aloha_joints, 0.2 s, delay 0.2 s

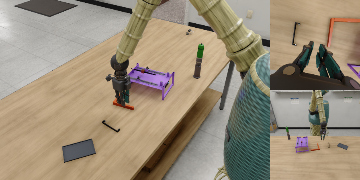R joints 141 9 -6 116 -8 -25 28, 651 -325 119, -1 -1 -100, -51 -86 1, 19. Torso joints 607. Base. Camera 414 646 946, 14 -78 -61, -99 -15 -3
[2.461, 0.153, -0.101, 2.022, -0.145, -0.439, 0.488, 0.17, 0.607, 0.000, 0.000, 0.000]

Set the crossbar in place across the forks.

[2.336, 0.076, -0.022, 1.922, -0.093, -0.414, 0.546, 0.17, 0.607, 0.000, 0.000, 0.000]
